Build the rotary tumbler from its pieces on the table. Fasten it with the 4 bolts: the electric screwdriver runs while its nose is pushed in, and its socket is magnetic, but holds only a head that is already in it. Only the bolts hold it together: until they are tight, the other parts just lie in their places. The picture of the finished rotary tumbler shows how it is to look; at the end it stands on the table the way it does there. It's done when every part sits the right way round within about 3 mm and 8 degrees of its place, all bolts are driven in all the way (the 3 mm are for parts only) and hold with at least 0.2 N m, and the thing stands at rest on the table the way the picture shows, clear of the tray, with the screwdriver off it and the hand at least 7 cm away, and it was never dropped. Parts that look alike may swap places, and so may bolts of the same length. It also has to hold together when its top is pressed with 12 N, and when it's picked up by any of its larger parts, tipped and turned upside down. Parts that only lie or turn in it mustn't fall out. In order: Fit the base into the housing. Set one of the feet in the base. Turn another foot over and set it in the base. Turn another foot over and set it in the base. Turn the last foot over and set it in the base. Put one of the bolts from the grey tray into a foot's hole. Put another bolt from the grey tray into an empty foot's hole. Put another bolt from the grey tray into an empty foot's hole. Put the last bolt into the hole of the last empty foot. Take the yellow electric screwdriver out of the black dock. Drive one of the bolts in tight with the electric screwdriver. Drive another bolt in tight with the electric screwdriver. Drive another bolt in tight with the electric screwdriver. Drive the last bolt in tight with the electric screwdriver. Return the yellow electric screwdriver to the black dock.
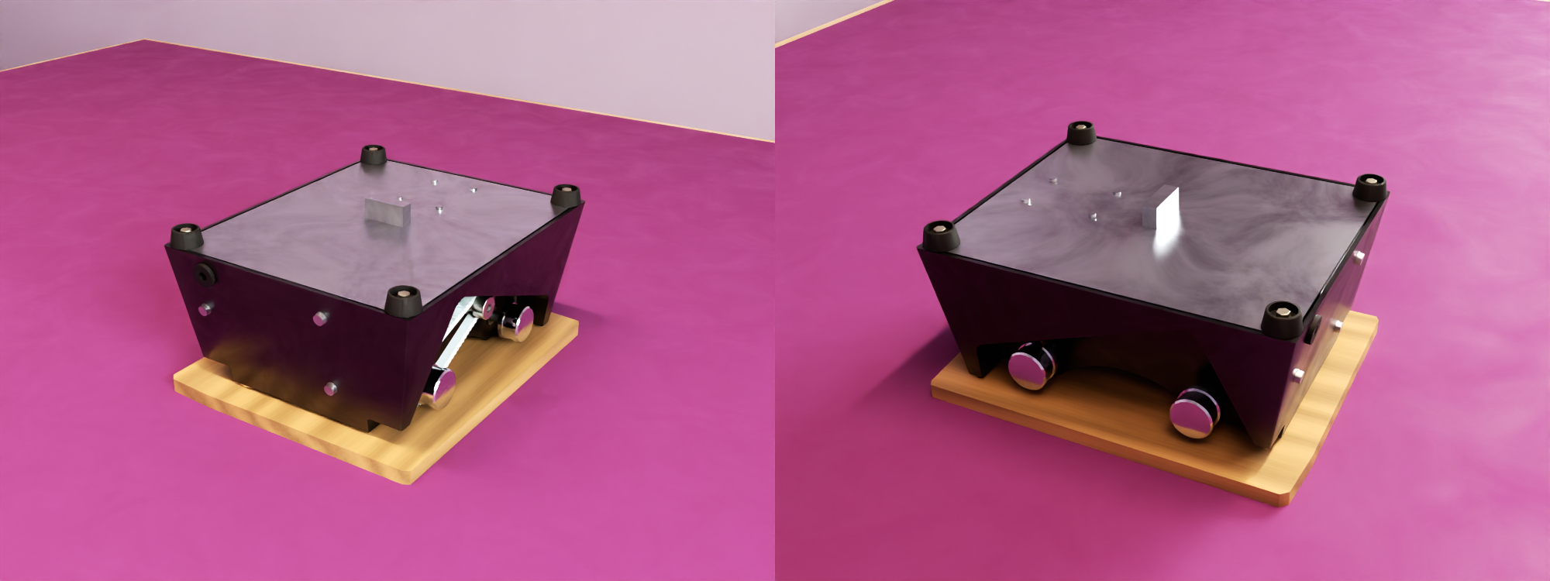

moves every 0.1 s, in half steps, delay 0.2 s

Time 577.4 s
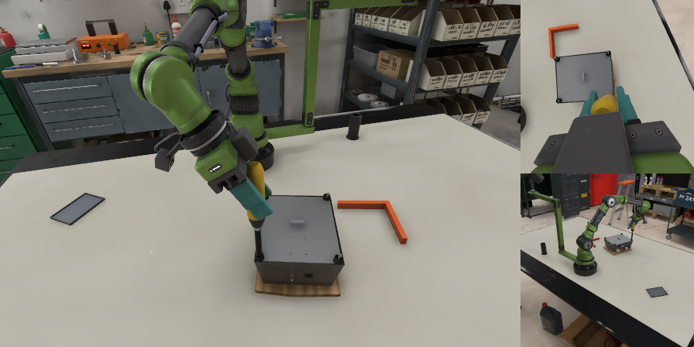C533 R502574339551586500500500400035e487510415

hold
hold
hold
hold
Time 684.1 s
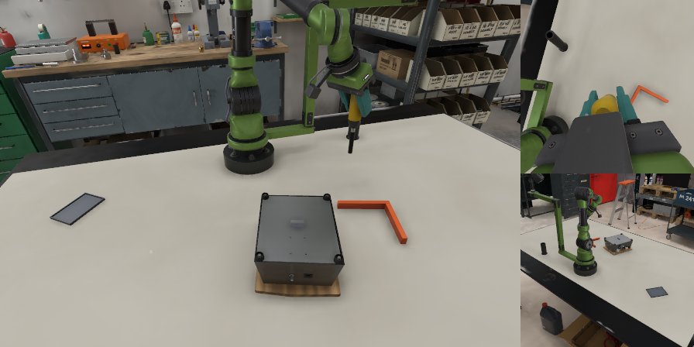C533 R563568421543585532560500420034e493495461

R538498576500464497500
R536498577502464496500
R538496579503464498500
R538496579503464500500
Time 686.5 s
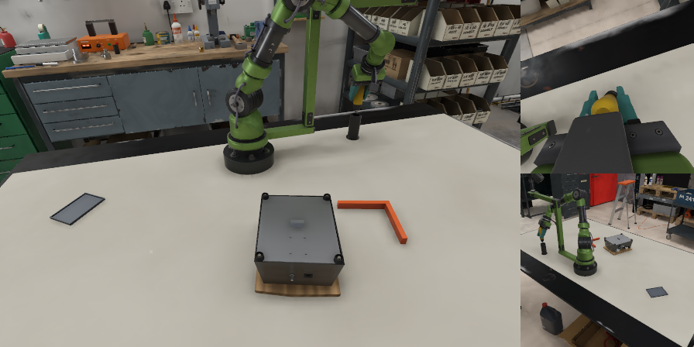C533 R588590501497586551600500507034e525505446

hold
hold
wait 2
R499502498
R499506498
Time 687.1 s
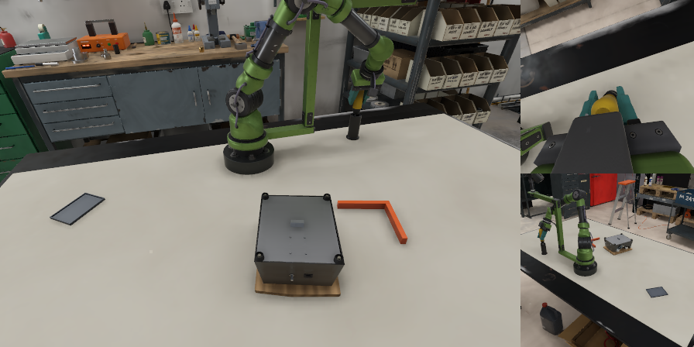C533 R588593501497586551600500507034e527506445

R499510498
R499510498
R500510500
R500508500
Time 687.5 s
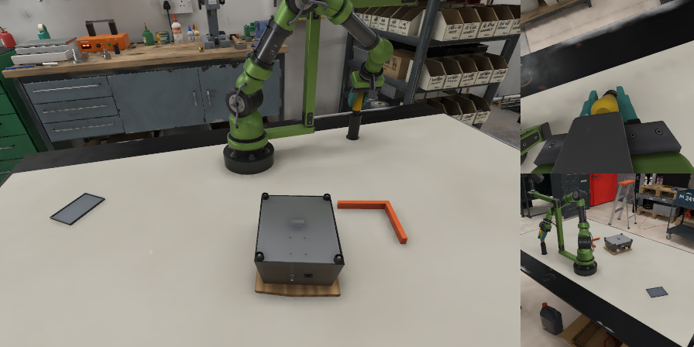C533 R587595500497586551600500507034e527506445

R500504500
hold
hold
hold
hold
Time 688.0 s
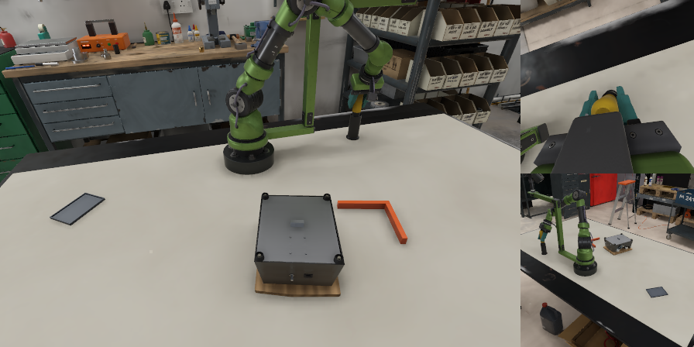C533 R588596500497586551600499507034e528507444

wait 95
R498502501498500501518
hold
hold
hold
hold
hold
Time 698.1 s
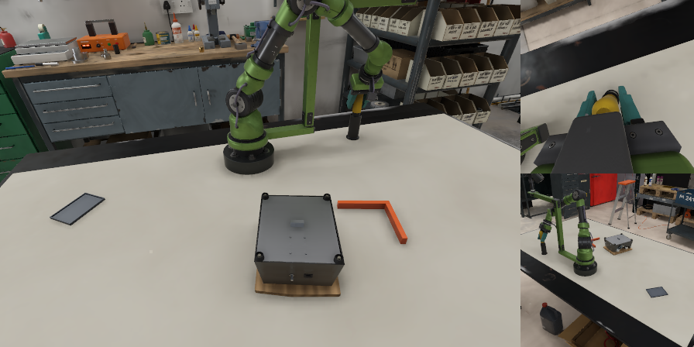C533 R587597501497587550600500507048e528507445

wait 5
R500500497
R501498482
R503496466
R503492453
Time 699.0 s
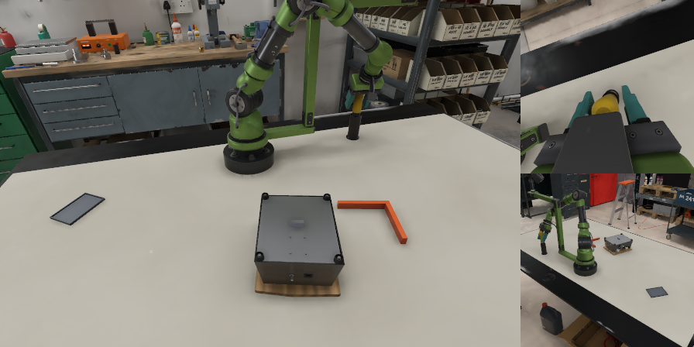C533 R587597500497587550600500507052e528507445

R503488446
R503484439
R504482438
R504486450
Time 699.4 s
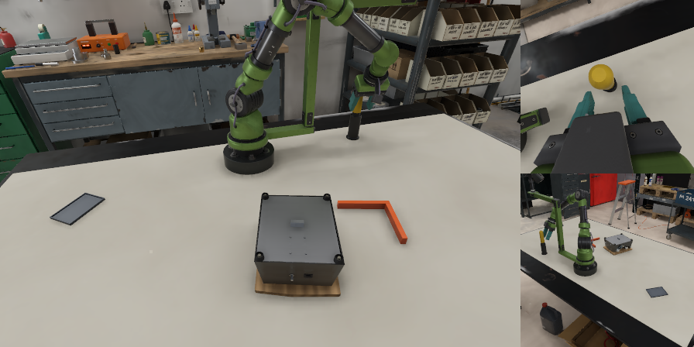C533 R588595489497587550600500507052e526506441

R503492466500500500500
R501496482
hold
hold
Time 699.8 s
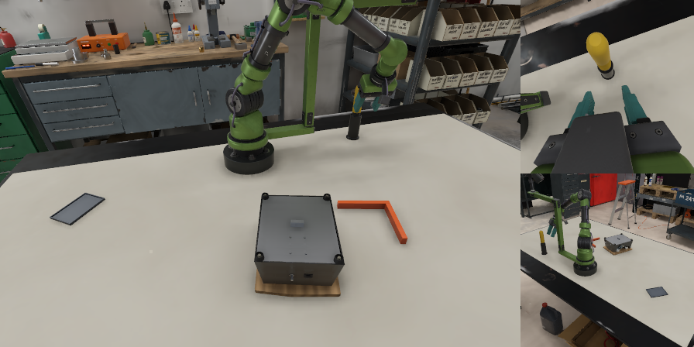C533 R589592479497586550600499507052e523506438

hold
hold
hold
hold
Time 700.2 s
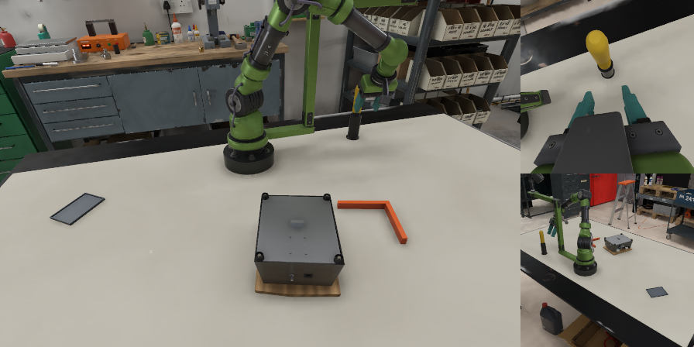C533 R589592479497586550600500507052e523506438

hold
hold
hold
hold
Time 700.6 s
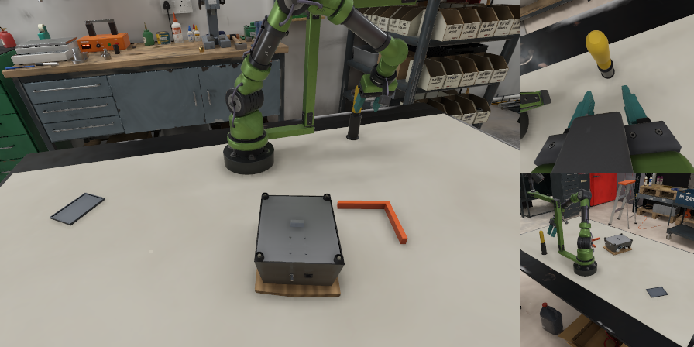C533 R589592479497586550600500507052e523506438

done
